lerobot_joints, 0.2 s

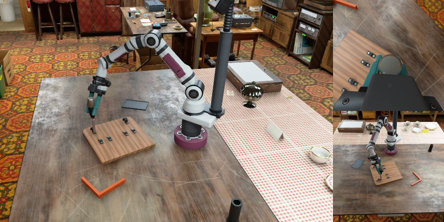R joints 72 37 90 23 58 -112, 259 -423 156, 50 0 -86, -1 -100 0, 32. Camera 1142 506 932, -74 -42 -52, -51 86 3
{"j1.pos": 72.1, "j2.pos": 36.9, "j3.pos": 90.4, "j4.pos": 23.4, "j5.pos": 58.1, "j6.pos": -112.1, "grip.pos": 40}

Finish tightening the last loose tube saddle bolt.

{"j1.pos": 72.4, "j2.pos": 37.2, "j3.pos": 89.8, "j4.pos": 23.1, "j5.pos": 58.5, "j6.pos": -112.2, "grip.pos": 0}
